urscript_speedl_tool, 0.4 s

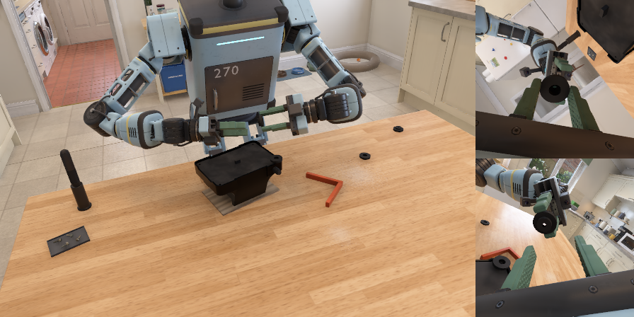R -23 514 981, 100 0 -9, -6 -71 -70, 56. L 44 502 1000, -98 19 9, 6 65 -76, 39. Base. Camera 1550, -4 53 85, 100 7 0

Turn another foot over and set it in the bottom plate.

speedl(in_tool([0.016, 0.015, -0.052, 0.00, 0.00, 0.00]), a=5) # right
rq_move(124) # right
speedl(in_tool([0.076, -0.132, 0.057, -0.64, 0.86, 0.38]), a=5) # left
rq_move(254) # left
set_base([0.000, 0.000, 0.000])
